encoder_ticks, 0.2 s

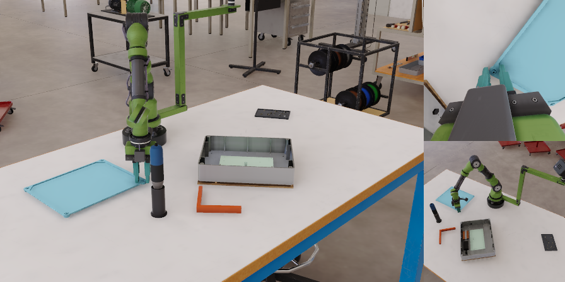R joints 39 26 0 119 -11 40 -5, 279 -229 23, 0 -1 -100, -69 -72 1, 23. Camera 1523 -1155 803, -65 65 -39, 71 71 0
2494,2349,2049,3404,1927,2500,1992,23

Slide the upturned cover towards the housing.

2456,2356,2051,3395,1925,2504,2031,20
